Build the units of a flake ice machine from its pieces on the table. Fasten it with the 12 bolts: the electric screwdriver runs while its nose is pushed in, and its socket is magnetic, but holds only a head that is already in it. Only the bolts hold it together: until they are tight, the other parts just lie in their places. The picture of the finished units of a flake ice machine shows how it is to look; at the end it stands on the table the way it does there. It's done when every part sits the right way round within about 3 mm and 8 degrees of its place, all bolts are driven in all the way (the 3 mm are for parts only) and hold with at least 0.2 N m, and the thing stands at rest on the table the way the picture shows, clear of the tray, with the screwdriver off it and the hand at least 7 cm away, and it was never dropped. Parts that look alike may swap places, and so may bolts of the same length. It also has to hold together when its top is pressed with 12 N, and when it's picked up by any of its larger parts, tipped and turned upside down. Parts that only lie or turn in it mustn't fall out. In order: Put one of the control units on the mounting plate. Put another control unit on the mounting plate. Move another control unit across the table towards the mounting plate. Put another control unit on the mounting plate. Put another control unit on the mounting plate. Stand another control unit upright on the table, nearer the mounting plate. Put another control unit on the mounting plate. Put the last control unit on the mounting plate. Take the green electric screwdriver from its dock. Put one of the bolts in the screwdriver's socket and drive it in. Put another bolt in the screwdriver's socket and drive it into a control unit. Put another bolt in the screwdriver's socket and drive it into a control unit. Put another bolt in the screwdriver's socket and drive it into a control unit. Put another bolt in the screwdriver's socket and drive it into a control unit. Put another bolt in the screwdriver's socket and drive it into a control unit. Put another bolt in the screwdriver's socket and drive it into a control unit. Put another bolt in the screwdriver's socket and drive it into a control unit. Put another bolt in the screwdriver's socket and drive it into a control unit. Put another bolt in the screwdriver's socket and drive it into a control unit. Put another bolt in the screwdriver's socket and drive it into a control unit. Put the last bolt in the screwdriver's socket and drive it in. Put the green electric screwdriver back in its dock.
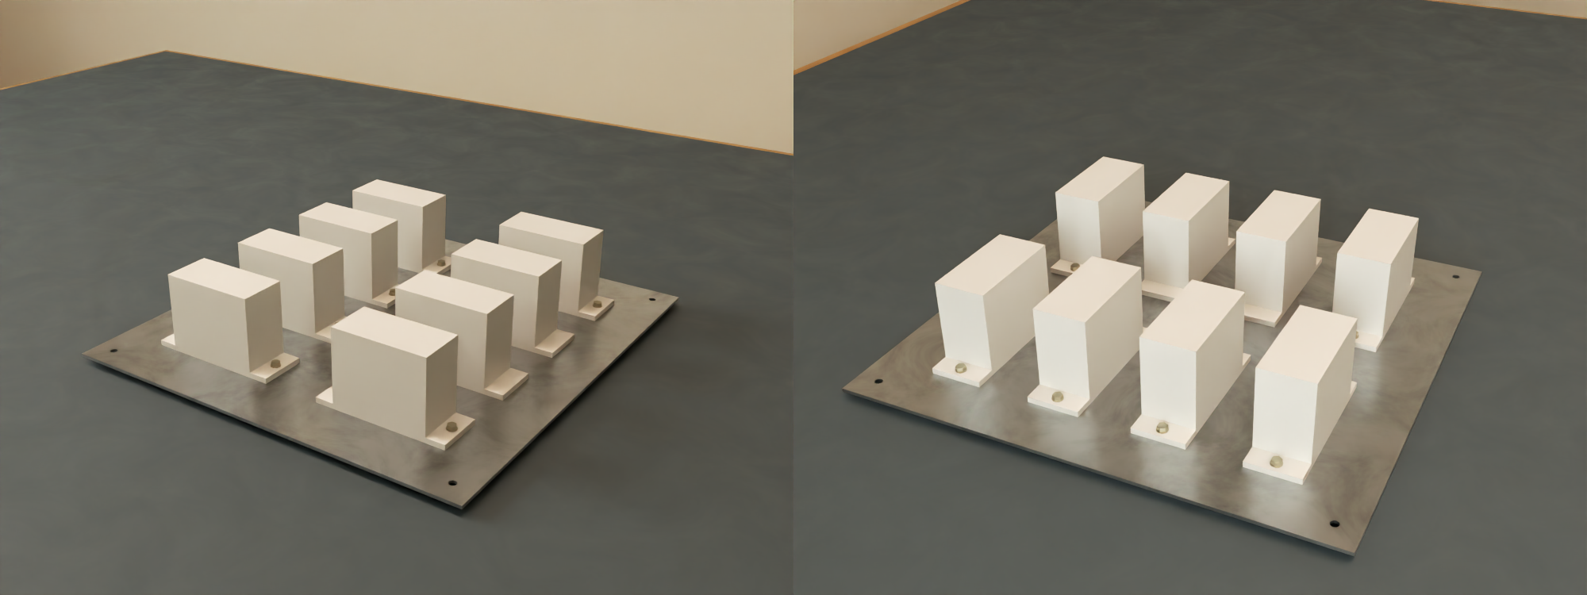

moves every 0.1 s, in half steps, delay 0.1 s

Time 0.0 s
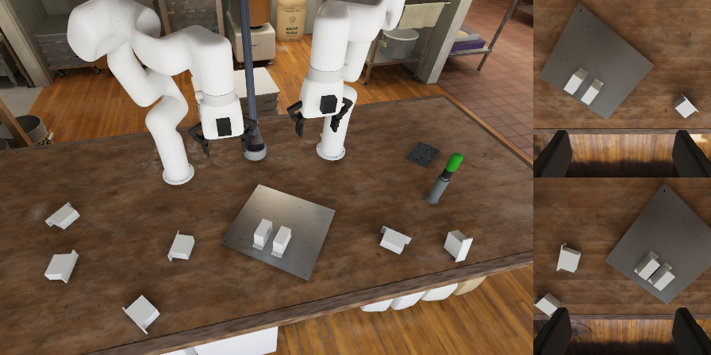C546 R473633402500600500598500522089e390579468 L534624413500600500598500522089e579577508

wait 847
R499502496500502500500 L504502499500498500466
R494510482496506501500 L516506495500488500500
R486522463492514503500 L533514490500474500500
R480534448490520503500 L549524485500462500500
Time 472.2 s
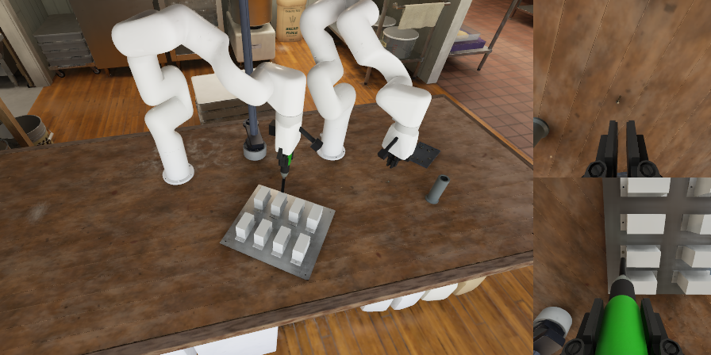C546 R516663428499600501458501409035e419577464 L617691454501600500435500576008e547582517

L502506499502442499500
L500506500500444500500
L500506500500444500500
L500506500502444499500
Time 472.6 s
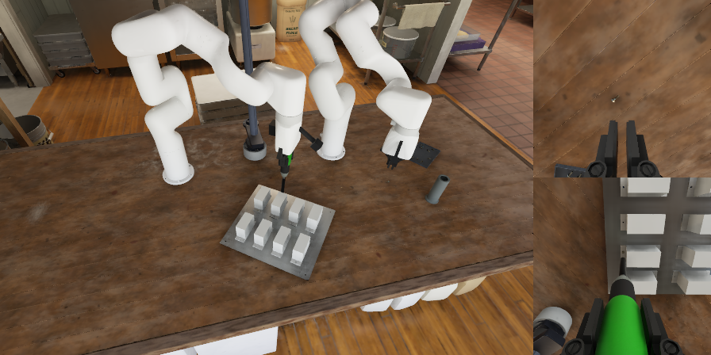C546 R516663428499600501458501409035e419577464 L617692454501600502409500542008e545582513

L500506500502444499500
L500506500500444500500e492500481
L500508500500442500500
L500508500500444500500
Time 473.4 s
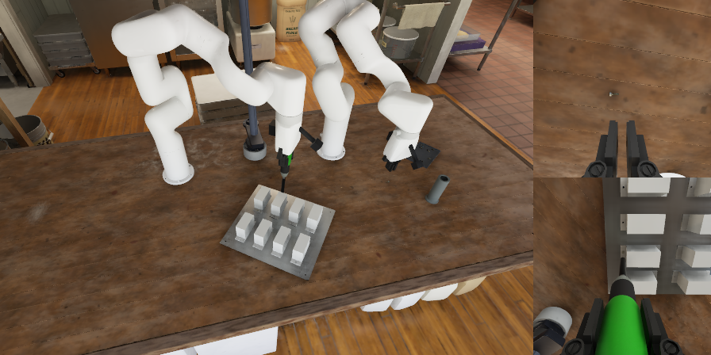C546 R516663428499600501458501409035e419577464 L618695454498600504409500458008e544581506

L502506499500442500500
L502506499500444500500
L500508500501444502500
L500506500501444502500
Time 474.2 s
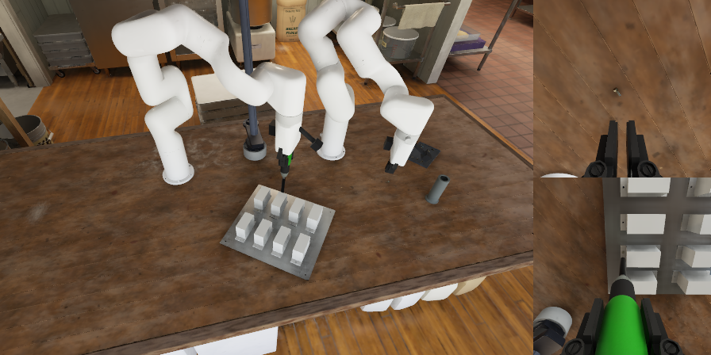C546 R516663428499600501458501409035e419577464 L618698454495600501475500403008e543582499

L500508500501448502500
L500508500501454502500
L502510499500464500500
L500516500500476500500
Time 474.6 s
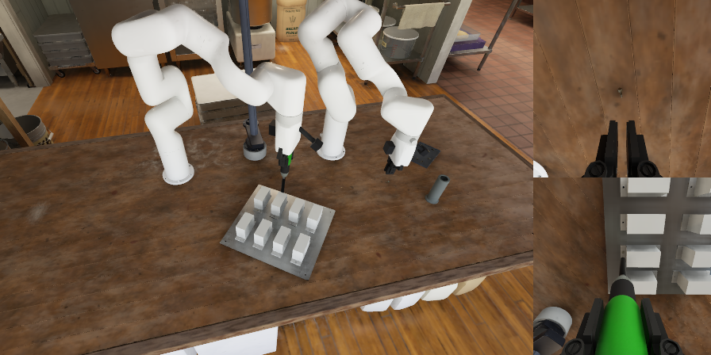C546 R516663428500600501458501409035e419577464 L618700453494600500511501401008e543582496

L500518500500484500500
L500512500
hold
hold
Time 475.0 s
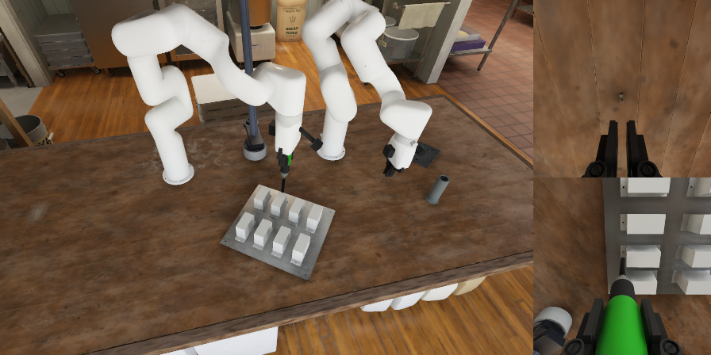C546 R516663428500600501458501409035e419577464 L618703453494600500521501402008e546581495

hold
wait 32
L500508500
L497518500500498500500
L497528500
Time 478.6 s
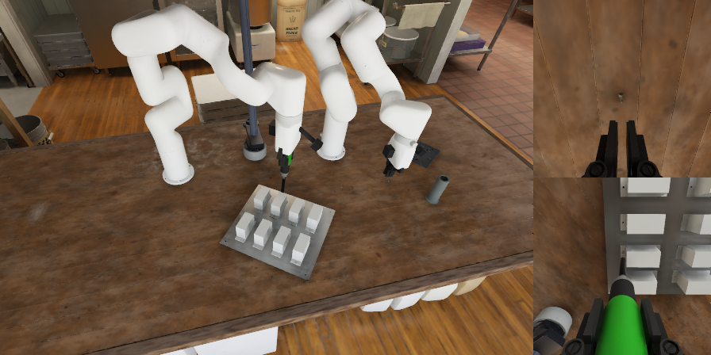C546 R516663428500600501458501409035e419577464 L618703453494600499521501402008e547581495

L499534498500498500500
L500532500
L500528500
L499520498
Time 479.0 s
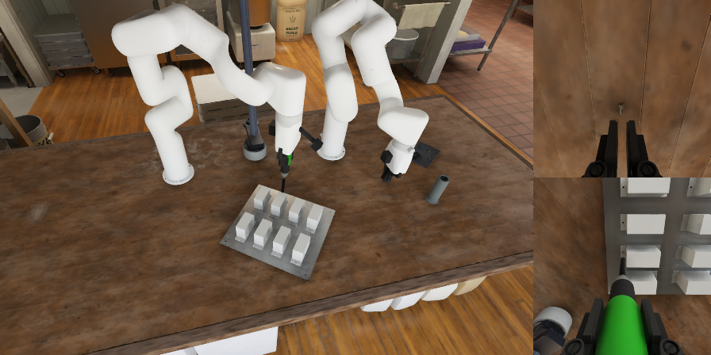C546 R516663428500600501458501409035e419577464 L618710453494600500522501403008e556578493

L497518500
L500512500
L501508502
L502504499
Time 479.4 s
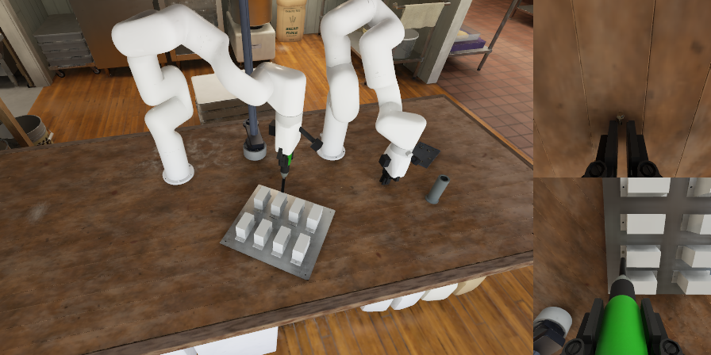C546 R516663428500600501458501409035e419577464 L617714453494600500522501403008e562577492

L498504501
hold
hold
hold
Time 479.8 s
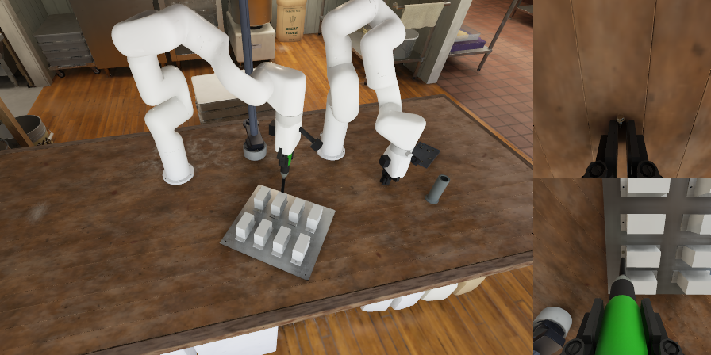C546 R516663428499600501458501409035e419577464 L618714453495600499522501403008e563577492

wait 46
L498502501500500500492
hold
hold
hold
hold
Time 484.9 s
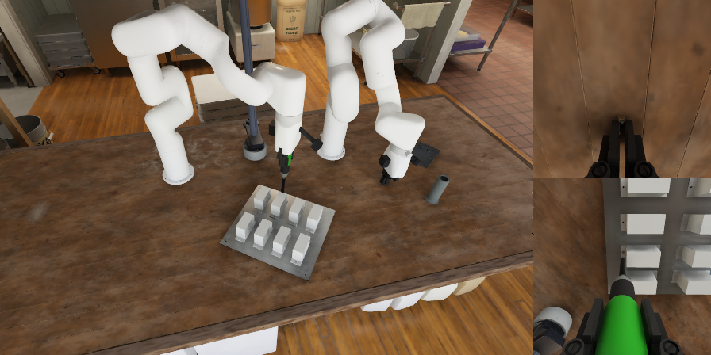C546 R516663428499600501458501409035e419577464 L617714453495600499522500403003e563577492

L500502500
hold
hold
hold
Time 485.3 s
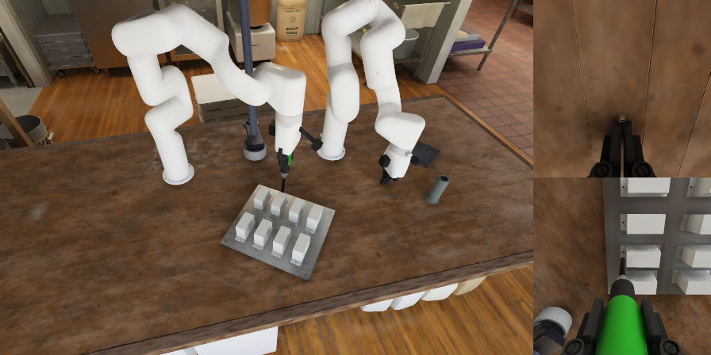C546 R516663428500600501458501409035e419577464 L617714453495600499522501403002e563577492

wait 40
L500496500
L498476501e451508502
L494458495497506502500
L484458482489524509500
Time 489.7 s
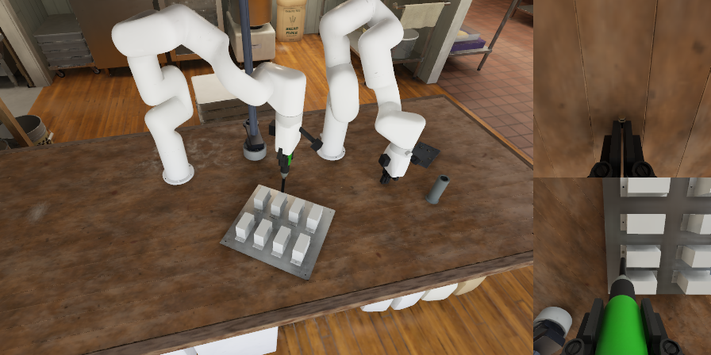C546 R516663428499600501458501409035e419577464 L617712454495600499522501403002e558578492

L474468472485540514500
L467480467483550518500
L464490467482552519500
L463496465479552519500
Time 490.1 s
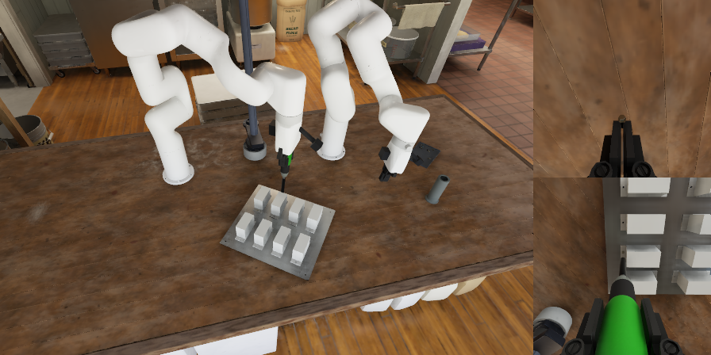C546 R516663428499600501458501409035e419577464 L612705448485599493496492400002e552579497

L463498463478552517500
L462498461477552516500
L462498461475552517500
L463496463474550515500
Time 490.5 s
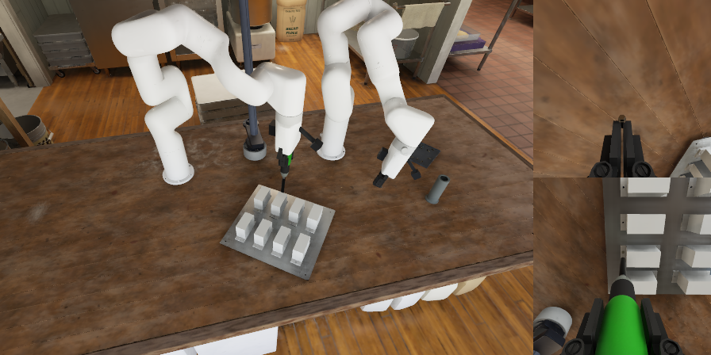C546 R516663428500600501458501409035e419577464 L604705440469594486461474412002e561577497

L466496466473546514500
L466496466471544512500
L467494467471542512500
L470494468473540511500
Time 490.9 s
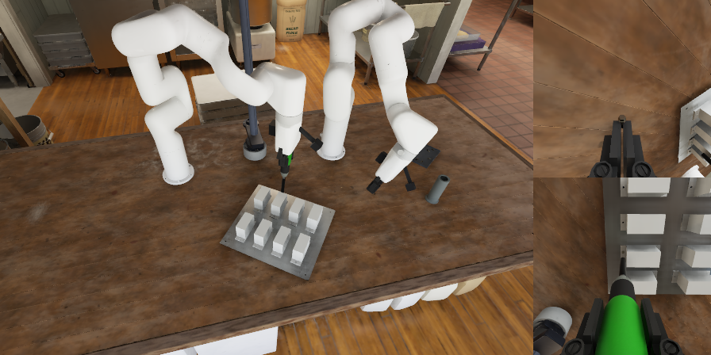C546 R516663428500600501458501409035e419577464 L596704433454587482437454438002e570576496

L472494471473538511500
L475496474473534508500
L473496475473530508500
L473496475475528510500
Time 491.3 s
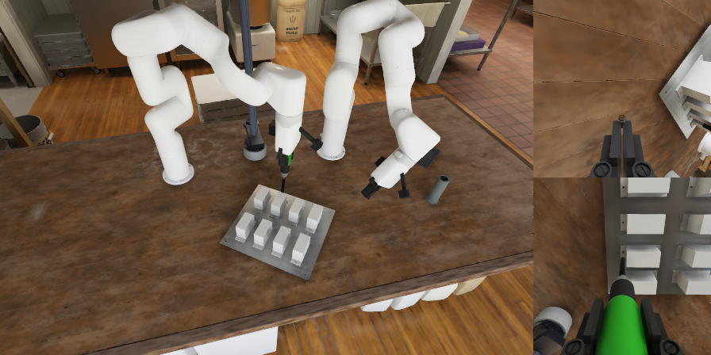C546 R516663428500600501458501409035e419577464 L590703426442579480427439470002e577577493

L474498477476528511500
L477498477476526508500
L477498480476524506500
L478496479475522504500
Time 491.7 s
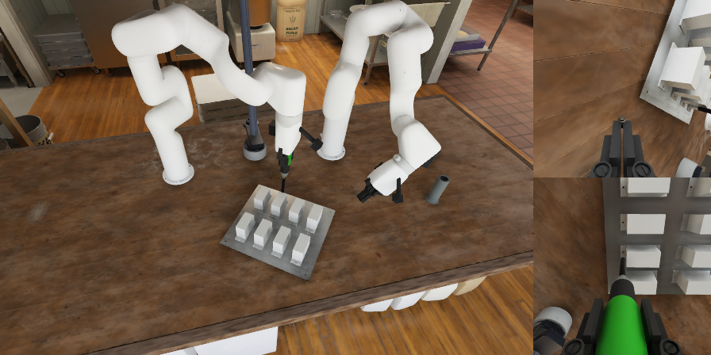C546 R516663428500600501458501409035e419577464 L584702421433571479428431497002e584578490

L478496479476520506500
L477496477475520507500e534510491
L477498480476520508500
L478498479475520507500
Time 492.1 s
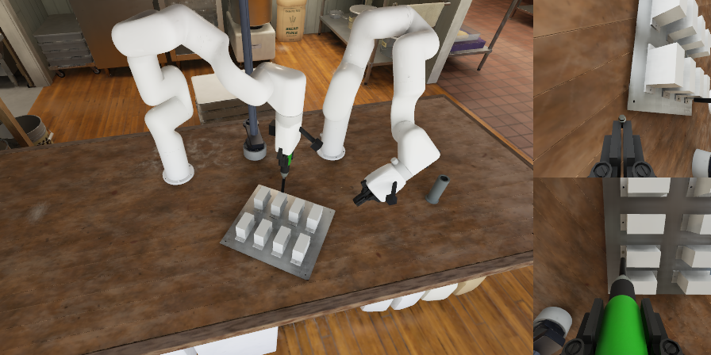C546 R516663428500600501458501409035e419577464 L579701416427564478432430522002e589580487

L476496476474520505500
L473496475471520505500
R500492500 L476498476469520506500
R501474502 L476498476468520507500
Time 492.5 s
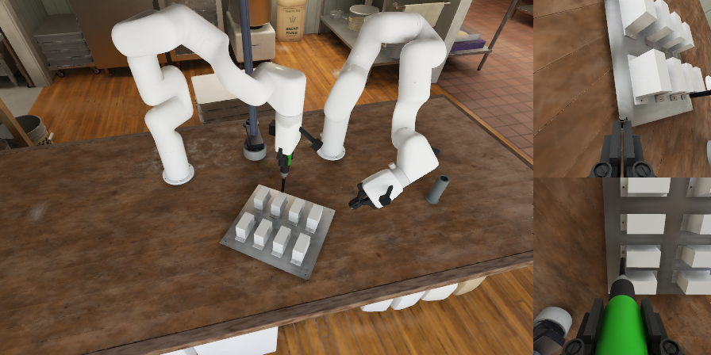C546 R516663428500600501458501409035e419577464 L574701411421557478440434546002e596583485

R503450500 L472496474468520507500
R502426496500502500500 L471496469464520505500
R509422485500506500500 L470498468459520506500
R533438461498516501500 L470496468458520507500
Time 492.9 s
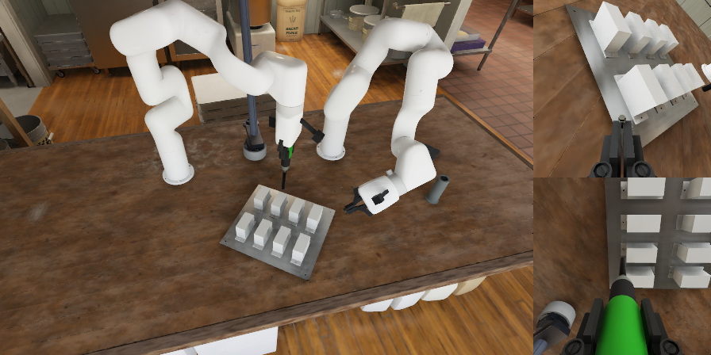C546 R516654428500600501457500410035e418576465 L568700405414547478453447570002e604587481

R555460437498526501500 L466494466455520507500
R562478424498532501500 L463494465454518506500
R567478423499534498500 L464494467455516504500
R566482429499534498500 L468494469461514505500
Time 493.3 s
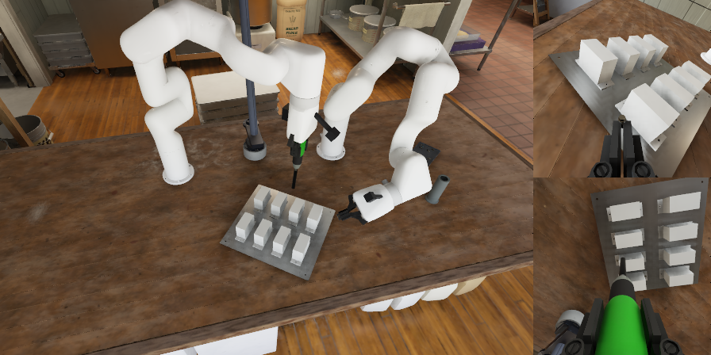C546 R526644416499600500443499418035e428579457 L561699398409535477467472590002e612594477

R559486432499534498500 L476496476468512505500
R556484439499534498500 L481498482474508505500
R554482443499534498500 L485498487480506503500
R549484449500532497500
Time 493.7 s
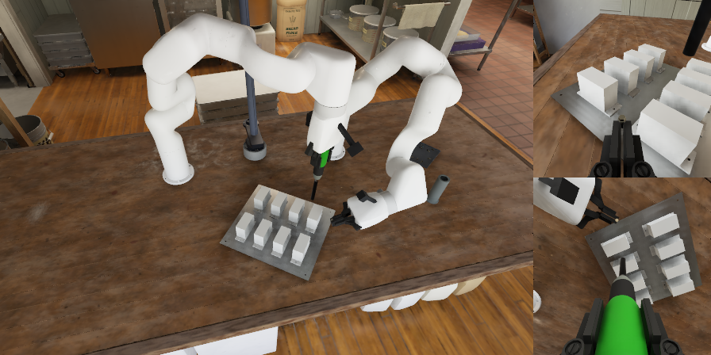C546 R540640402500600499423499436035e443587446 L555698392406526478476496597002e618600473

R544490453500530497500 L498500497
R536508465500524497500
R524522476499518498500 L500500500
R512528486
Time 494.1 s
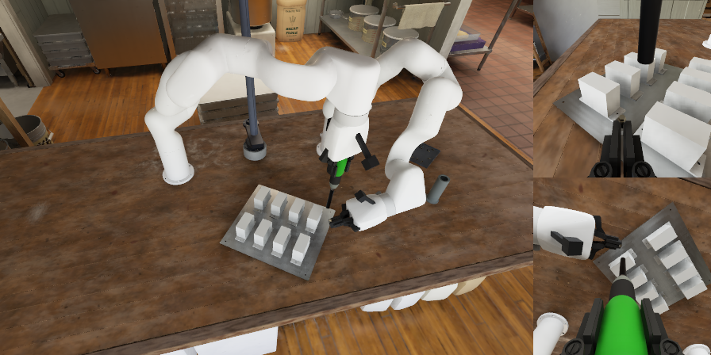C546 R549640392501600500411501454035e456598439 L554698391406525478478500597002e619602472

R503526498
R500514500
hold
hold
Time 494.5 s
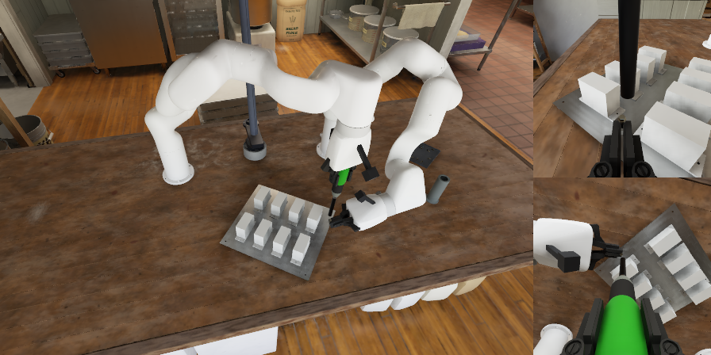C546 R550646390501600499409500458035e456599438 L554698391406525478477500597002e619601472

hold
hold
hold
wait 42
R500498500500502500500
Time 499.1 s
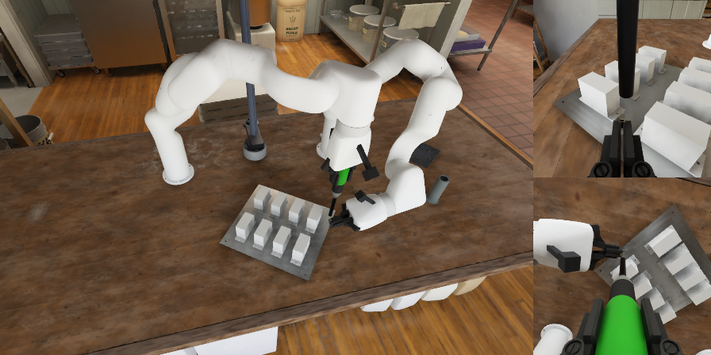C546 R550645390501600499409501458035e456599438 L554698391406525478477500597002e619601472

R500494500500508500500
R500490500500514500500
R500494500500522500500
R500500500500528500500
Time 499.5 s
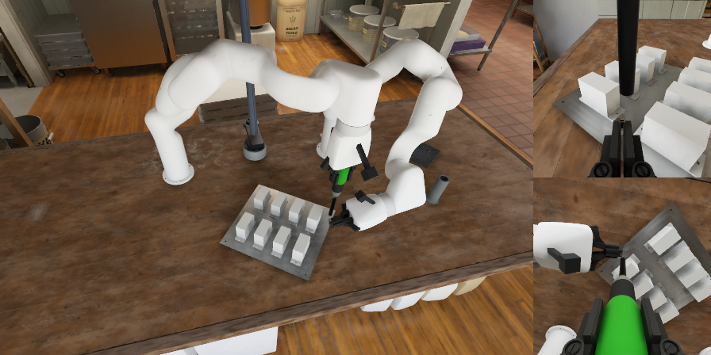C546 R550644390501600499407501463035e456599438 L554698391406525478477500597002e619601472

R500504500500528500500
R503502500500524500500
R503498500500518500500
R500500500500514500500
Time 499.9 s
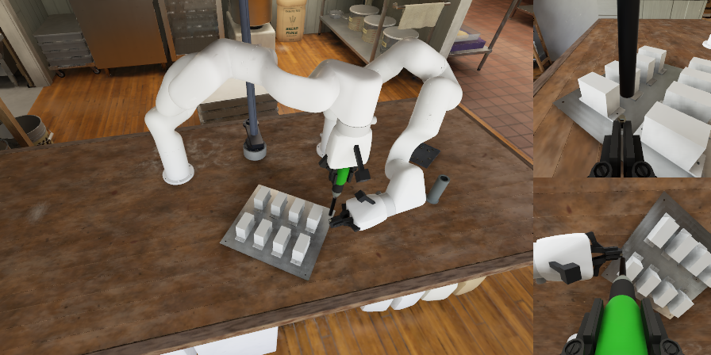C546 R551645390501600499402501483035e457599439 L554698391406525478477500597002e619601472

R499500498
hold
hold
hold
hold
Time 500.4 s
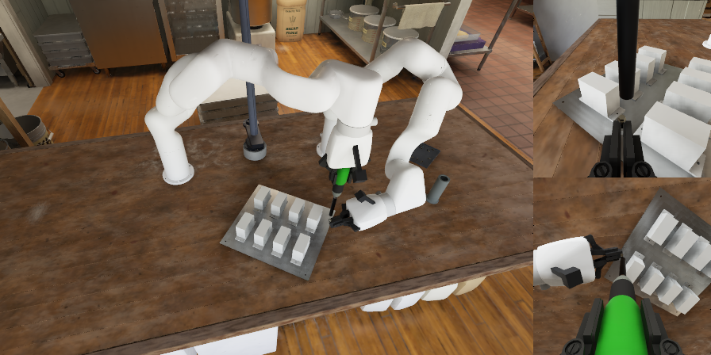C546 R551645390501600499401501489035e457599439 L554698391406525478477500597002e619601472

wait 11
R502504496500502500500
R504510495
R502518496
R501520502
R500518503
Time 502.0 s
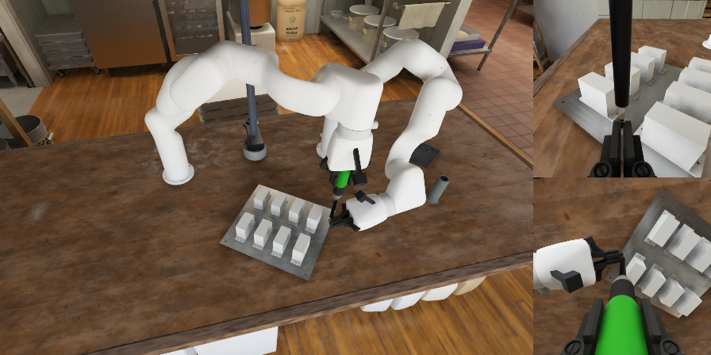C546 R551648390501600499401501489035e457600439 L554698391406525478477500597002e619601472

R501512502
R500506500
R499504498
R500504497 L500498500
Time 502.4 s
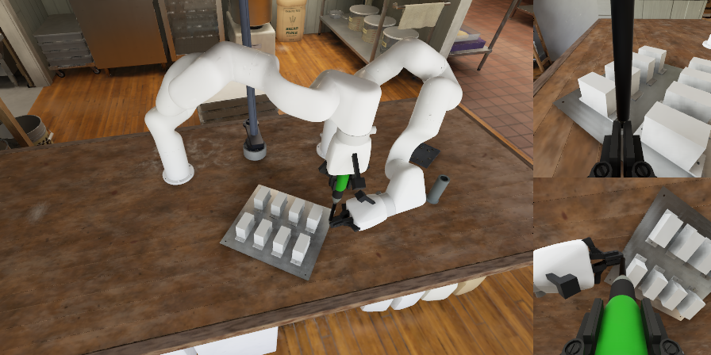C546 R551651390501600499401501489035e457599439 L554698391406525478477500597002e619601472

R500504497
R503500500
R502500503
R499498506
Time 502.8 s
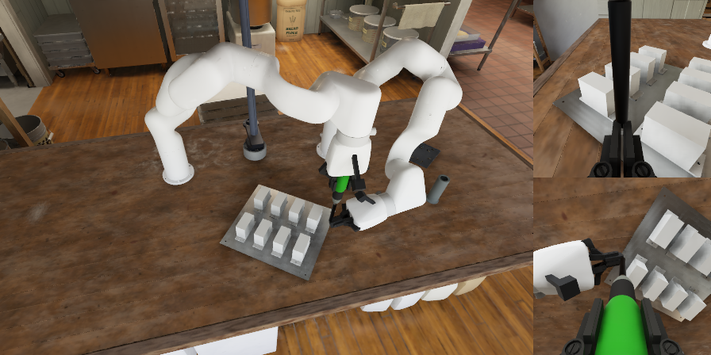C546 R551651389501600500401501490035e457599439 L554698391406525478477499597002e619601472

R494498505
R494498499
R496500495503498500500 L502500499500500500500
R500502497501488502500
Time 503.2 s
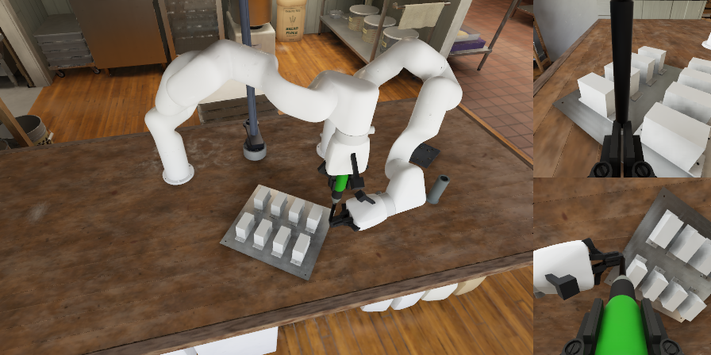C546 R551651390501600499401501489035e456598440 L554698391406525478478500597002e619601472

R503502500500484500500
R501504502498504501500
R498502501501524502500
R498502501501520502500
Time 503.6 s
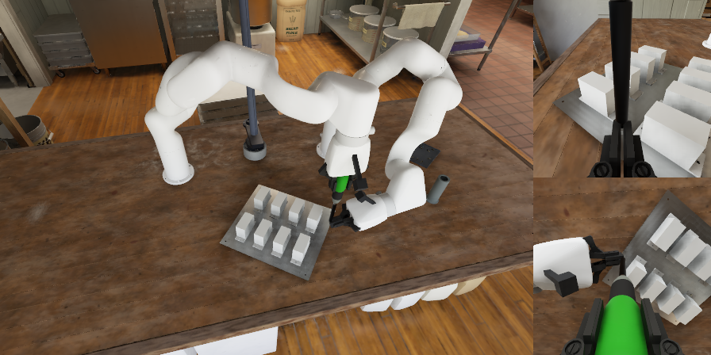C546 R551652390501600499401501485035e456598439 L554698391406525478478499597002e619601472

R500502500
hold
hold
hold
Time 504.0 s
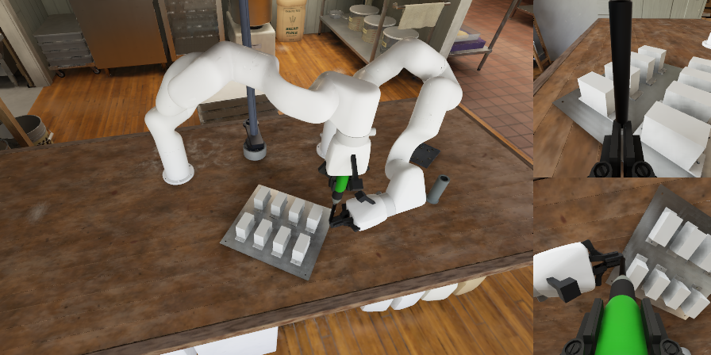C546 R551652390501600499400501494035e456599439 L554698391406525479478499597002e619601472

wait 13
R498502501500502500500
hold
hold
hold
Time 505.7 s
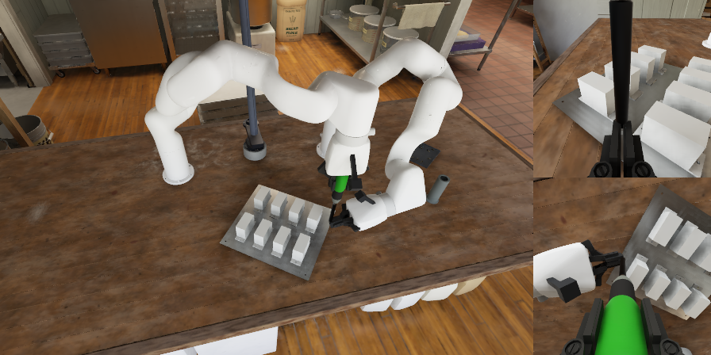C546 R551652390501600499400501495035e456598439 L554698391406525479478500597002e619601472

hold
R500502500
L500498500498500501514
L500500500500500500503
hold
L515500503
L537500509503498500494
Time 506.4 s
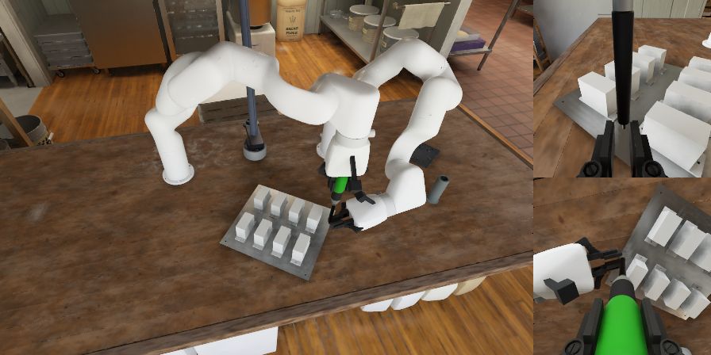C546 R551653390500600499400500495035e456598439 L554698391406525479478500598014e618601472

R500482500502498499500 L562494518514490499500
R499466498 L572482528532482495500
R491458505500492500500 L573472532548474493500
R476462511500482500500 L567470537559470495500
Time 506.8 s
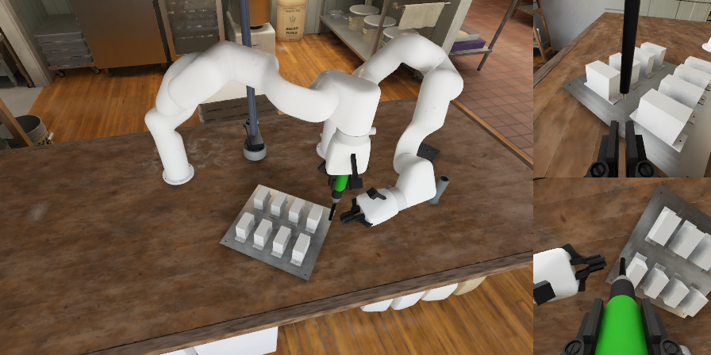C546 R551649390501600500400501494035e457599439 L566696395408530475471488595006e616596478

R464476515500474500500 L561472539560468496500
R457486516499470498500 L561474539559466497500
R456496522500470500500 L558482536552466498500
R455498520500470500500 L553488532546468497500
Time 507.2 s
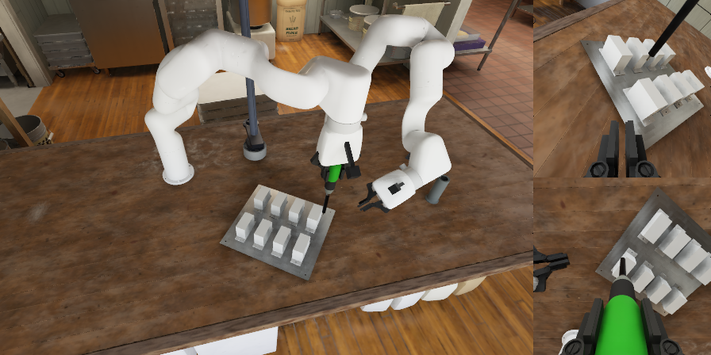C546 R544644393501600500403501476035e449592442 L580690403416545470449452571006e600584486

R455498520500468500500 L552494531544468498500
R455498520500468500500 L552494528541470501500
R452498520500468500500 L553494530539468505500
R453498518500470500500 L550496532536470505500
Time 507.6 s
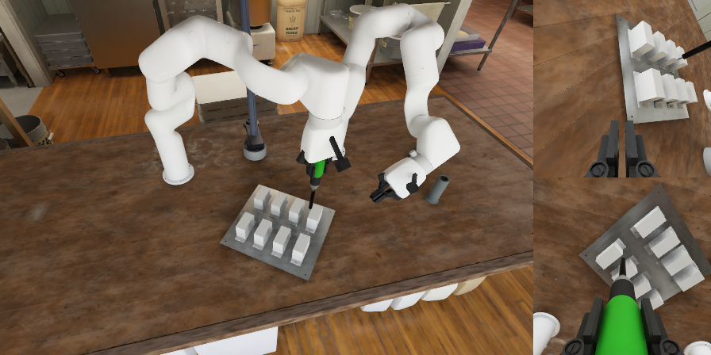C546 R534644397502600500411501454035e439584447 L591688410424556467435434537006e590579490

R453498518500470500500 L547496534534470501500
R453498521501468502500 L542498531530470500500
R455498520501468502500 L541498527529468498500
R455498520500468500500 L540500529530468500500
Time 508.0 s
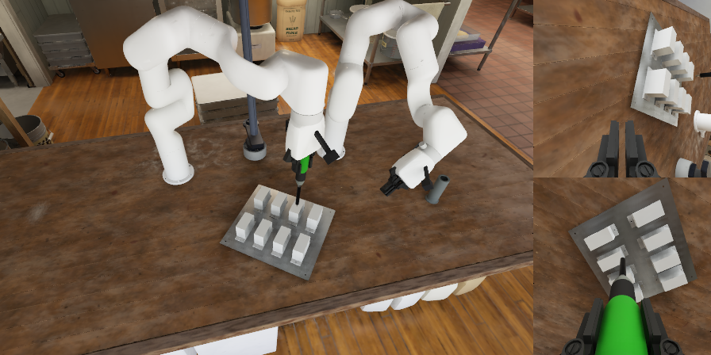C546 R524644401502600500424501434035e430580453 L602687417431563465431427503006e585578493

R456498519500468500500 L539498531530468502500
R456496519500468500500 L539500531529466505500
R456504519501470502500 L542500528529464505500
R456516519500470500500 L549502533529460505500
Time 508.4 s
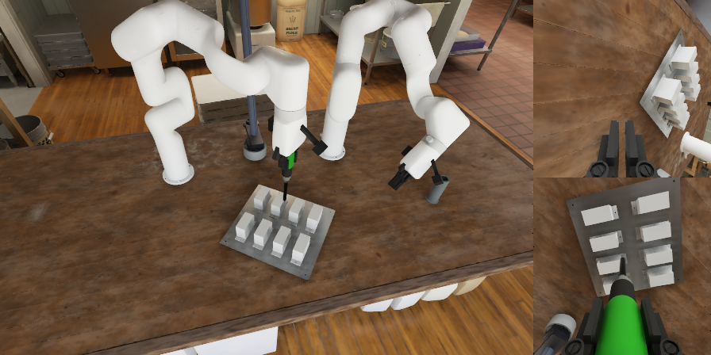C546 R514644405502600501443501418035e421577460 L610687423439570464436429470006e580577495

R465538514500478500500 L551502536530458502500
R482562506500488500500 L552502541531454501500
R492570503 L552500544531452504500
R498562504 L560500547531448507500
